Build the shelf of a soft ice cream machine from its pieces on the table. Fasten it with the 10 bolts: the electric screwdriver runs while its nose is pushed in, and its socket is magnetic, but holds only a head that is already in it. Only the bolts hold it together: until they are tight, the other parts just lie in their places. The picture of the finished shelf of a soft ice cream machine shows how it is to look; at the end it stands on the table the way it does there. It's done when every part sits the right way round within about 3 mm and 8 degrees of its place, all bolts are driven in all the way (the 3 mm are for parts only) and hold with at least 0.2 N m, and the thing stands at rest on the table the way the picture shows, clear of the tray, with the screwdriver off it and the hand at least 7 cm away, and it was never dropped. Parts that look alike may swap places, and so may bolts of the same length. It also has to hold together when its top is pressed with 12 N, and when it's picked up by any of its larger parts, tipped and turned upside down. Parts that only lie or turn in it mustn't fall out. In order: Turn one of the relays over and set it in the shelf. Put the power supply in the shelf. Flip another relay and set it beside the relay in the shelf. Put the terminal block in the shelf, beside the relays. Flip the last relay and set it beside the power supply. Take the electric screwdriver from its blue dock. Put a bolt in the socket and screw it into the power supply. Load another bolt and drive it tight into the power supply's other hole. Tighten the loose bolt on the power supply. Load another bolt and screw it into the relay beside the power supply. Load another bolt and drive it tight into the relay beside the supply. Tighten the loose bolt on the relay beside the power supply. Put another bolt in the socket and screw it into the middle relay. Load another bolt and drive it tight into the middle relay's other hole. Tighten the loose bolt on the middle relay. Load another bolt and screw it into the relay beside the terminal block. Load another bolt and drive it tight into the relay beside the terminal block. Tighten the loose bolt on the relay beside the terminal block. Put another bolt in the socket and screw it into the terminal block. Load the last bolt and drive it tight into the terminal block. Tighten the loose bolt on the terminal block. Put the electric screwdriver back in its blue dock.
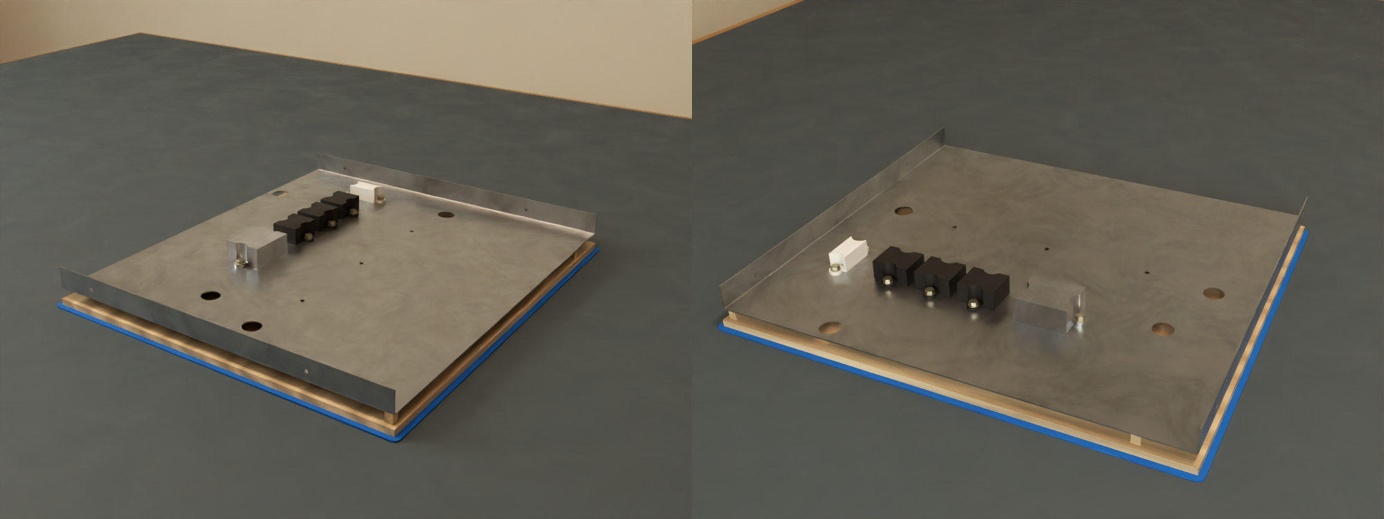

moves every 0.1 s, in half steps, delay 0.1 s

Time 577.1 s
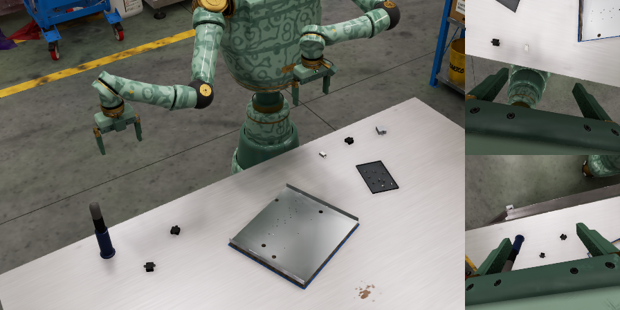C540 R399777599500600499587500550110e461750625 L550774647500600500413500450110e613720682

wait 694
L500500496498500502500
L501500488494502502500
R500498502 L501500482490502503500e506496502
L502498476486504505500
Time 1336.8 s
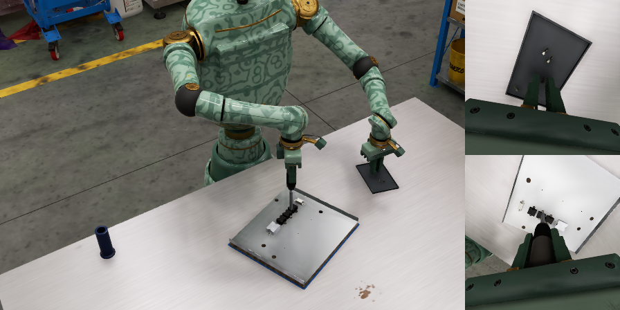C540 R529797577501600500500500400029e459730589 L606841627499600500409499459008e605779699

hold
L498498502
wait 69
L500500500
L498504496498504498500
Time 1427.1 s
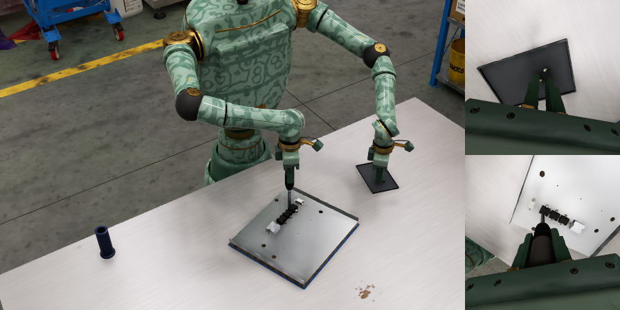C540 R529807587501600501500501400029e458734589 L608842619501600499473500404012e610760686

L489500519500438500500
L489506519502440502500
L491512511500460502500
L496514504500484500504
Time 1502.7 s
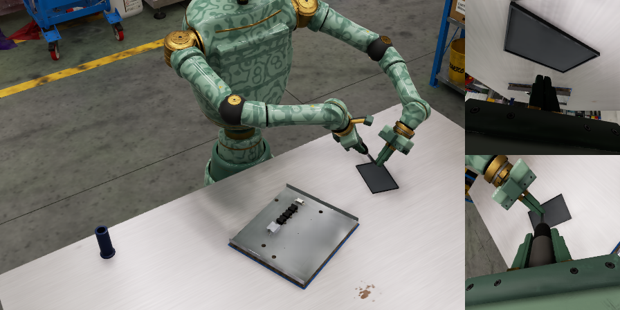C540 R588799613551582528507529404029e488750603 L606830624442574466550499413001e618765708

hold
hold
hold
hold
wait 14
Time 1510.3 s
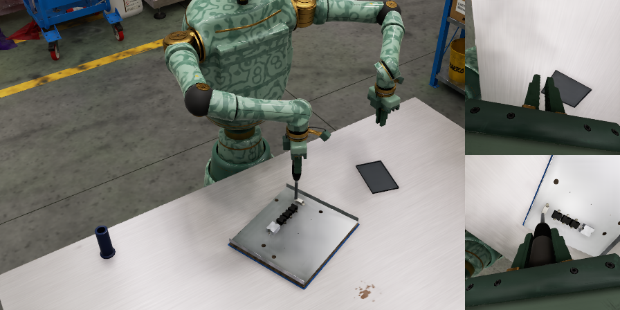C540 R535805595501600500500500400029e465731590 L614812659501600499549499413010e627742729

hold
R500498500
hold
hold
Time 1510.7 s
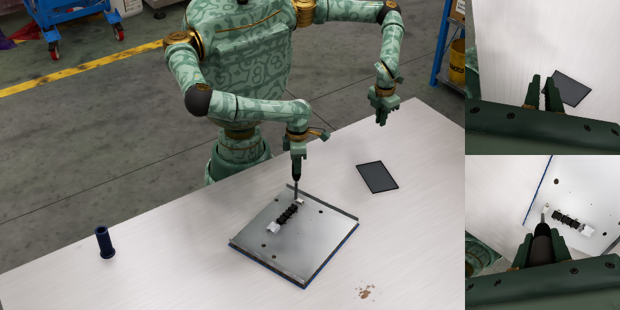C540 R535805595501600500500500400029e465731590 L614812659501600499549499413010e627742729

hold
hold
hold
hold
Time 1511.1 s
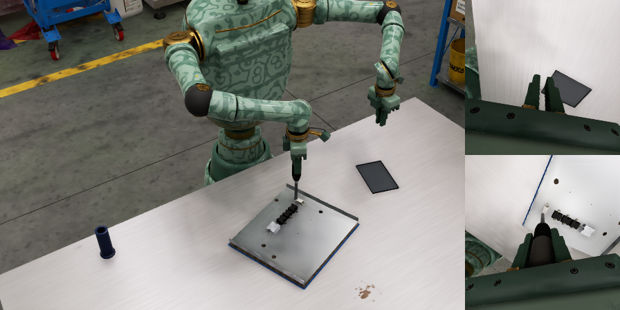C540 R535805595501600500500500400029e465731590 L614812659501600499549499413010e627742729

hold
hold
R498502500
R498506500
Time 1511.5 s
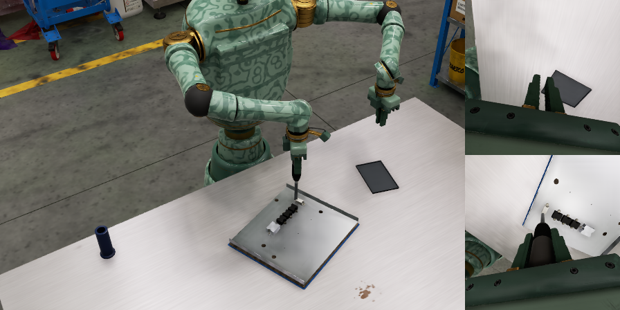C540 R535805595501600500500500400029e465731590 L614812659501600499549499413010e627742729

R498508500
R500508500
R500508502
hold
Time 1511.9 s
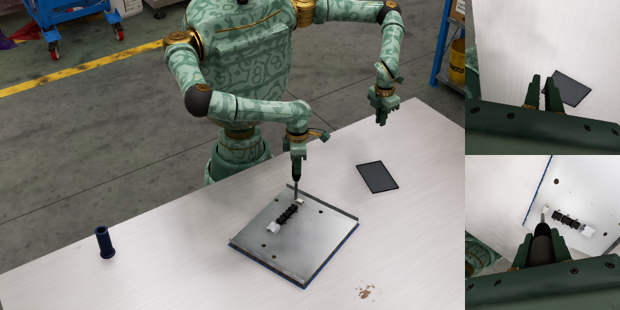C540 R535805595501600501500501400029e465732590 L614812659501600499549499413010e627742729

R498508500
R498508500
hold
R500510500
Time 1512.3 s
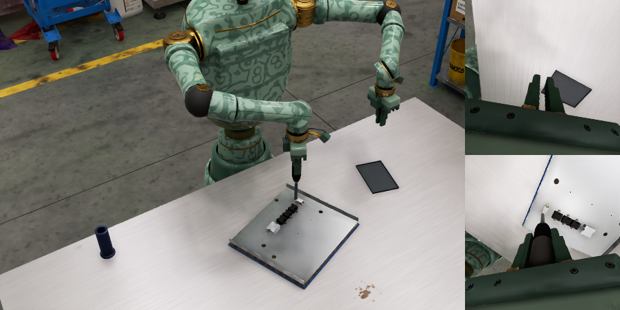C540 R535806595501600500500500400029e465732590 L614812659501600499549499413010e627742729

hold
hold
hold
hold
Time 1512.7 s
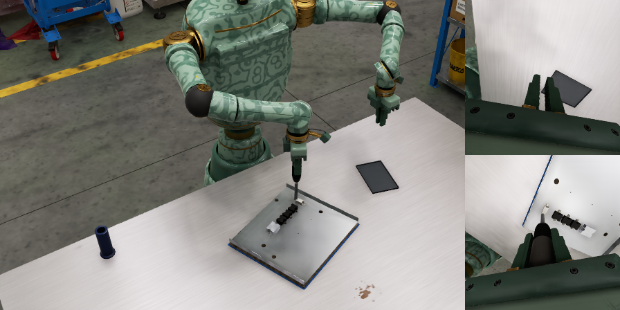C540 R535806595500600500500500400029e466732590 L614812659501600499549499413010e627742729

R498510502
hold
hold
hold
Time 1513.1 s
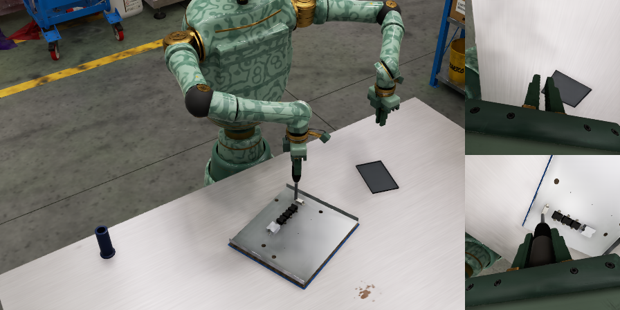C540 R535806596501600500500500400029e465732590 L614812659501600499549499413010e627742729

hold
R498510500
hold
hold
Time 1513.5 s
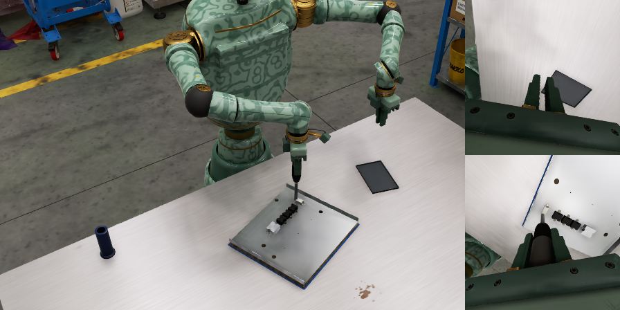C540 R535806595501600500500500400029e465732590 L614812659501600499549499413010e627742729

hold
hold
hold
R498510500
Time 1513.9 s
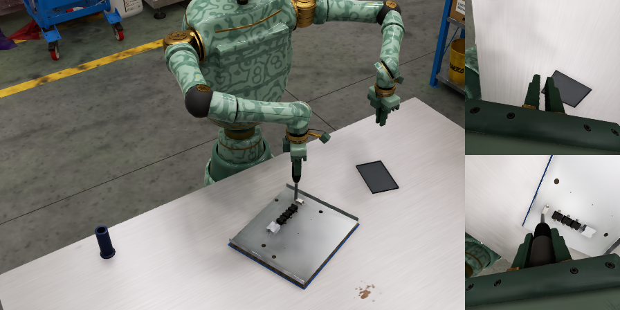C540 R535807595501600500500500400029e465732590 L614812659501600499549499413010e627742729

hold
hold
R500510500
hold
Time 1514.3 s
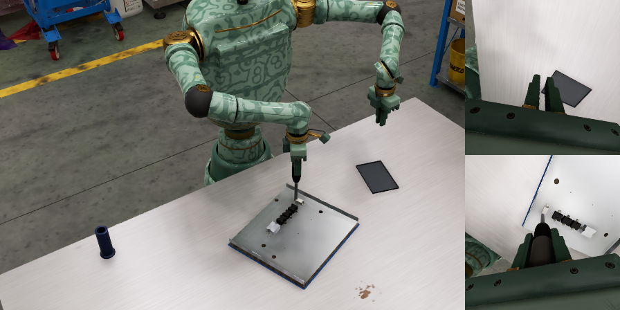C540 R535807595501600500500500400029e465733590 L614812659501600499549499413010e627742729

hold
R498510500
hold
hold
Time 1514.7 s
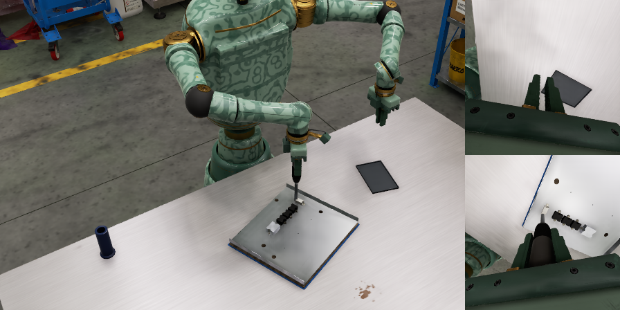C540 R535807595500600500500500400029e466733590 L614812659501600499549499413010e627742729

hold
hold
hold
hold
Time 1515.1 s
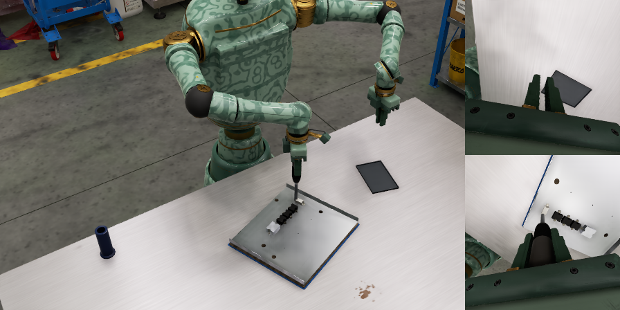C540 R535807595501600500500500400029e466733590 L614812659501600499549499413010e627742729

R498510500
hold
hold
hold
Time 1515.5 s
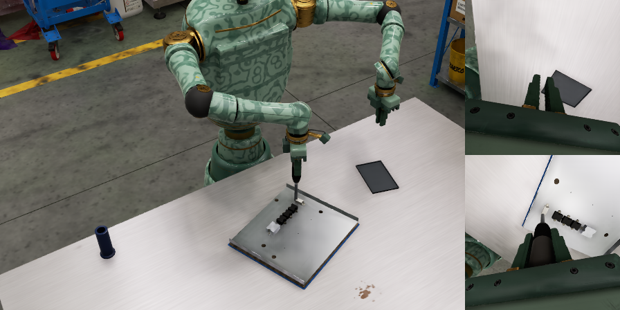C540 R535807595501600500500500400029e465733590 L614812659501600499549499413010e627742729

hold
hold
hold
hold
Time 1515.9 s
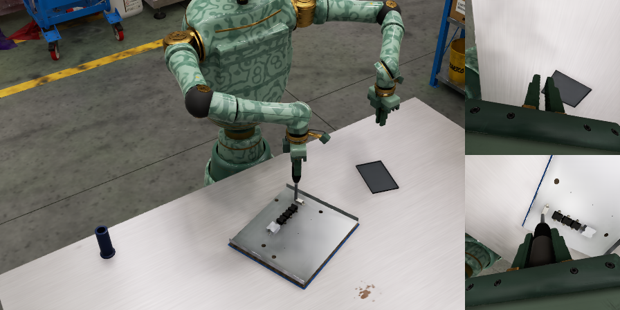C540 R535807595501600500500500400029e465733590 L614812659501600499549499413010e627742729

hold
hold
hold
hold
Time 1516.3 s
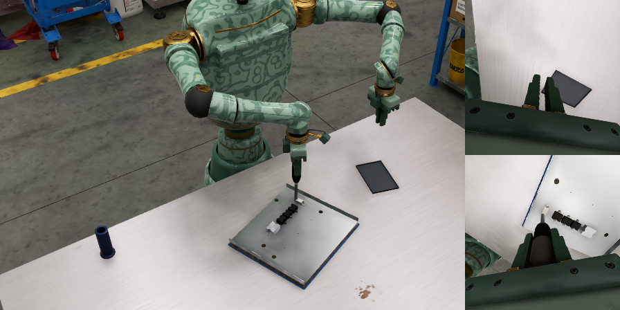C540 R535807595501600500500500400029e465733590 L614812659501600499549499413010e627742729

hold
R498502500
R498492502
R498476500
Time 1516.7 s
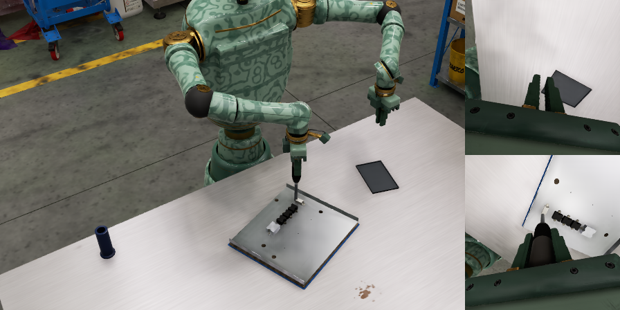C540 R535806595501600500500500400029e465732590 L614812659501600499549499413010e627742729

R500460498
R513460491
R527482482
R532498478
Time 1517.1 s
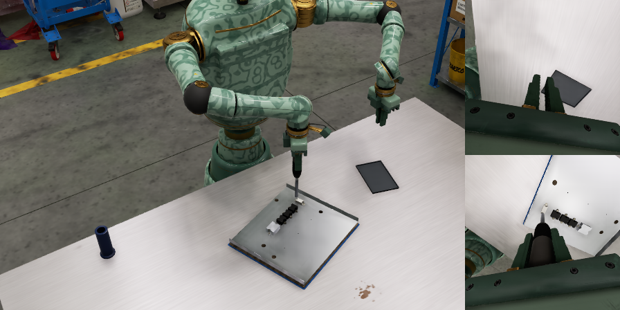C540 R536800594501600500500500400029e465729590 L614812659501600499549499413010e627742729

R525504484
R513502491
R502500496
hold
